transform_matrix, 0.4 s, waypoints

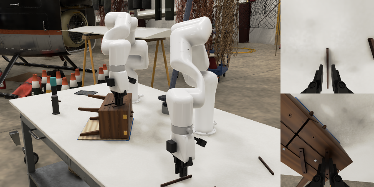R 429 115 184, 0 0 -100, -12 99 0, 8. L 470 604 49, 0 0 -100, 13 99 0, 20. Camera 1191 1366 635, -56 -78 -27, -81 58 -2
right matrix: -0.993 -0.117 0.000 0.429 -0.117 0.993 -0.002 0.115 0.000 -0.002 -1.000 0.184; gripper: 0.008
left matrix: -0.992 0.125 -0.002 0.470 0.125 0.992 0.003 0.604 0.002 0.003 -1.000 0.049; gripper: 0.020

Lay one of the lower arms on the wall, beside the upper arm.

right matrix: -0.993 -0.117 0.001 0.428 -0.117 0.993 -0.001 0.115 -0.001 -0.001 -1.000 0.178; gripper: 0.000
left matrix: -0.992 0.125 0.002 0.470 0.125 0.992 0.004 0.604 -0.001 0.004 -1.000 0.030
